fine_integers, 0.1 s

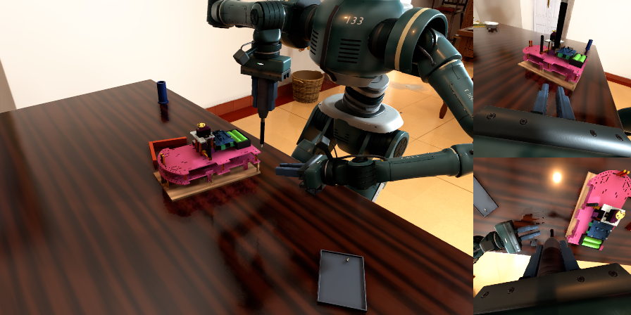R 440 58 276, 1 0 -100, 34 -94 0, 31. L 419 118 104, 31 -91 -28, -95 -30 -8, 16. Base. Camera 1024 696 634, -53 -68 -51, -79 62 0
43962,5774,27649,-30903,-5483,-110,3139,41887,11799,10391,16555,-12854,13132,1625,0,0,0

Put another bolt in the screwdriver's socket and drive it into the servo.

45039,1488,30797,-30907,-5471,-84,24,40465,12602,10181,16363,-16407,12393,1625,2,-4,-1
